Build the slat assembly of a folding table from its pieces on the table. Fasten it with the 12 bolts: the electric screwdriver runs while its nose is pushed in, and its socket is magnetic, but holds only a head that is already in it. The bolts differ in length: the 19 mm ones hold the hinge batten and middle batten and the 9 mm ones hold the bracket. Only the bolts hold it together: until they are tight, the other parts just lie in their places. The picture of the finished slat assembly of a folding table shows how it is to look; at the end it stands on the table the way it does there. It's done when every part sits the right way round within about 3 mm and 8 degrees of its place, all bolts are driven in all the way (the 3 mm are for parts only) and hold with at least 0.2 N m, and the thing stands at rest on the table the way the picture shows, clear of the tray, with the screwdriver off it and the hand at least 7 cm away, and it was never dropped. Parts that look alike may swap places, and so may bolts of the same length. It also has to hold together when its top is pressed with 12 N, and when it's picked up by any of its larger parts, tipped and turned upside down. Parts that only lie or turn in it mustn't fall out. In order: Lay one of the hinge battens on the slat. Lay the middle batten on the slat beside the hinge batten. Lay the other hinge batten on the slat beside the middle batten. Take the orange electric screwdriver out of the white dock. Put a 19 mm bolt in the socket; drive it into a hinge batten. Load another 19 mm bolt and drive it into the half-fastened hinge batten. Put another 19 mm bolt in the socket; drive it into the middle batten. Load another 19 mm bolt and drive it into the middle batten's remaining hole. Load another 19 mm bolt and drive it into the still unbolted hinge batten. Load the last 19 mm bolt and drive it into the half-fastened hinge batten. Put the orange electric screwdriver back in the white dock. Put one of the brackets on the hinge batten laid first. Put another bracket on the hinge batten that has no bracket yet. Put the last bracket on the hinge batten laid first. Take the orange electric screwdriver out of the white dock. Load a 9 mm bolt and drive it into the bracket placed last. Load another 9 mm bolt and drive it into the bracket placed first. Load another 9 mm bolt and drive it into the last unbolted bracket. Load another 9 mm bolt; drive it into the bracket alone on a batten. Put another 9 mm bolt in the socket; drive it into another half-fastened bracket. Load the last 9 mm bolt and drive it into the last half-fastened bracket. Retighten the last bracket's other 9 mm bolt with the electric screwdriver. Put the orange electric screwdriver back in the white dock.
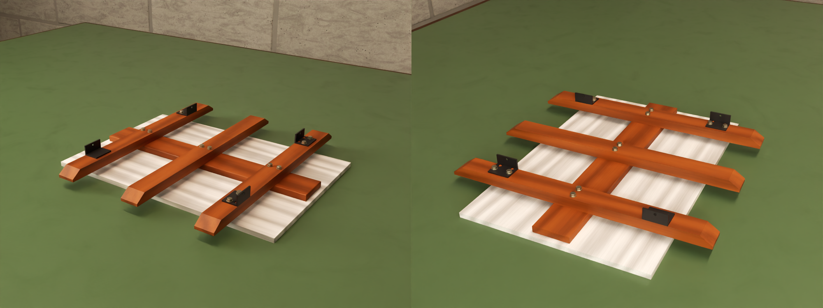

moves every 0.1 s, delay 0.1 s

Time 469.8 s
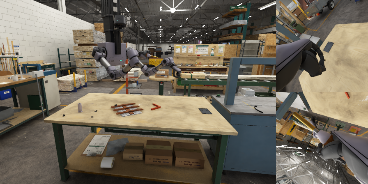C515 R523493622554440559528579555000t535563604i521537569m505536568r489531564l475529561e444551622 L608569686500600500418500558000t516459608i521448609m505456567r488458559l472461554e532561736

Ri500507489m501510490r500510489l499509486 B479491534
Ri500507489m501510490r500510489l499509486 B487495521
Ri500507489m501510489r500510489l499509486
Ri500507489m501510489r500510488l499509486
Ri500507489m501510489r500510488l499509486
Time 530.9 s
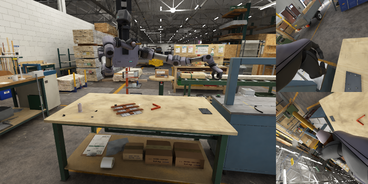C515 R497473546574441532556581519000t535563604i521537568m505536568r489532564l475530561e433540578 L690564616500600501441499581002t516466609i522441610m505457574r489460566l473462559e600520660

Ri500507489m501510489r501510489l499509486
Ri500507489m501510489r501510489l499509486
Ri500507489m501510490r501510489l499509486
Ri500507489m501510490r501510489l499509486
Ri500507489m501510490r501509489l499509486
Ri500507489m501510490r501509489l499509486
R500500500i500507489m501510489r501510489l499509486 L500501500
R500503500i500507489m501510489r501510489l499509486 L500503500
R500507500i500507489m501510489r501510489l499509486e500508500 L500508500e500508500
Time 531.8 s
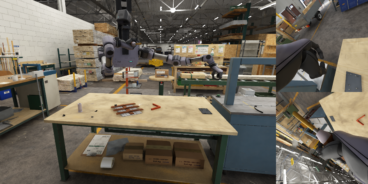C515 R497473546574441532556581519000t535563604i521537568m505536568r489532564l475530561e433540578 L690564616500600501441499581002t516466609i522441610m505457574r489460566l473462559e600520660

R500512500i500507489m501510490r501510489l499509486 L500513499e500514500
R500516500i500507489m501510490r501510489l499509486e500518499 L500517500e500519500
R500519500i500507489m501510490r501509489l499509486e500520499 L500520500e500521500
R501523500i500507489m501510490r501509489l499509486e500524500 L500524500e500525500
R501527500i500507489m501510489r501510489l499509486e500528500 L500528500e500529500
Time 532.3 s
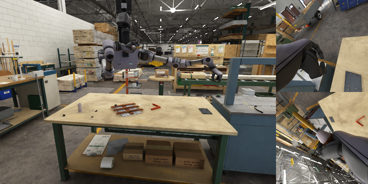C515 R497481546574441532556581519000t535563604i521537568m505536568r489532564l475530561e433547578 L690572616500600501441499581002t516466609i522441610m505457574r489460566l473462559e600527660

R500531500i500507489m501510489r501510489l499509486e500532500 L500531500e500532500
R500534500i500507489m501510489r501510489l499509486e500536499 L500535500e500537499
R500535500i500507489m501510490r501510489l499509486e500538497 L500536500e501540499
R501537500i500508489m501510490r501510489l499509486e501541495 L500538499e501544498
R501540500i500508489m501510490r501509489l499509486e501545494 L501540499e501549497
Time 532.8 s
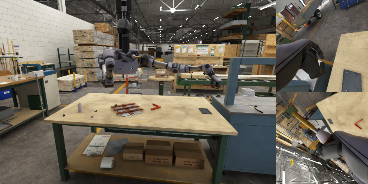C515 R497497546574441532556581519000t535563604i521537568m505536568r489532564l475530561e433563580 L690588616500600501441500581002t516466609i522441610m505457574r489460566l473462559e600541660

R500539500i500507489m501510490r501509489l499509486e502547491 L501540500e502553496
R500540499i500507489m501510489r501510489l499509486e502550488 L502540500e503557496
R500538499i500507489m501510489r501510489l499509486e503551486 L502539500e504559495
R501537500i500507489m501510489r501510489l499509486e504553483 L502538500e504562494
R500535500i500507489m501510490r501510489l499509486e504554481 L502536500e505564494
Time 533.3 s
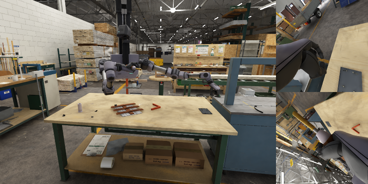C515 R497518546574441532556580519000t535563604i521537568m505536568r489532564l475530561e432580583 L690609616502600501440501580002t516466609i522441610m505457574r489460566l473462559e599557661

R501534500i500507489m501510490r501510489l499509486e505554478 L503534500e506565494
R500532499i500507489m501510490r501509489l499509486e505554476 L503532500e506565493
R501529499i500507489m501510490r501509489l499509486e506553475 L504529499e507565492
R500524500i500507489m501510489r501510489l499509486e506550473 L504525499e507563492
R501520500i500507489m501510489r501510489l499509486e507547473 L504521499e508560493
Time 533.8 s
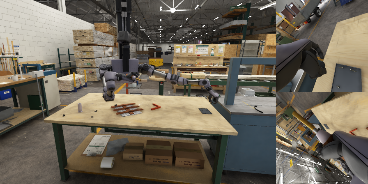C515 R497535546574441532556580519000t535563604i521537568m505536568r489532564l475530561e432596585 L690626616503600501440501580002t516466609i522441610m505457574r489460566l473462559e598572662

R501515500i500507489m501510489r501510489l499509486e506542472 L504516500e508555493
R501512499i500508489m501510490r501510489l499509486e506537473 L504512500e508550493
R500508499i500508489m501510490r501510489l499509486e506532474 L503508499e507544493
Ri500507489m501510490r501509489l499509486e505525477 Le506537493
Ri500507489m501510489r501509489l499509486e505519480 Le506529493
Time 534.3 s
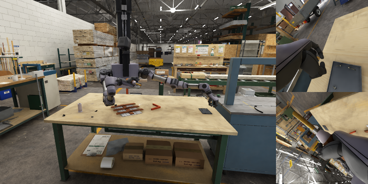C515 R497544546574441532556581519000t535563604i521537568m505536568r489532564l475530561e432606583 L690635616502600501440501580002t516466609i522441610m505457574r489460566l473462559e599583661

Ri500507489m501510489r501510489l499509486e504516482 Le505525493
R501501500i500507489m501510489r501510489l499509486e504518482 Le505526493
Ri500507489m501510490r501510489l499509486e505518482 Le505527493
Ri500508489m501510490r501510489l499509486e504515483 Le505524494
Ri500508489m501510490r501510489l499509486
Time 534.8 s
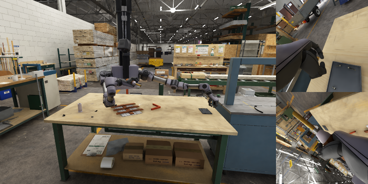C515 R497544546574441532556581519000t535563604i521537568m505536568r489532564l475530561e432608582 L690635616501600501440500580002t516466609i522441610m505457574r489460566l473462559e599585661

Ri500507489m501510490r501509489l499509486
Ri500507489m501510489r501509489l499509486
Ri500507489m501510489r501510489l499509486
Ri500507489m501510489r501510489l499509486
Ri500507489m501510490r501510489l499509486
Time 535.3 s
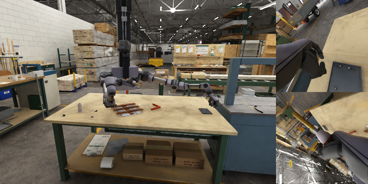C515 R497544546574441532556581519000t535563604i521537568m505536568r489532564l475530561e433608581 L690634616500600501441499581002t516466609i522441610m505457574r489460566l473462559e600584658

Ri500508489m501510490r501510489l499509486
Ri500508489m501510490r501510489l499509486
Ri500507489m501510490r501509489l499509486
Ri500507489m501510489r501509489l499509486
Ri500507489m501510489r501510489l499509486
Ri500507489m501510489r501510489l499509486
Ri500508489m501510490r501510489l499509486
Ri500508489m501510490r501510489l499509486
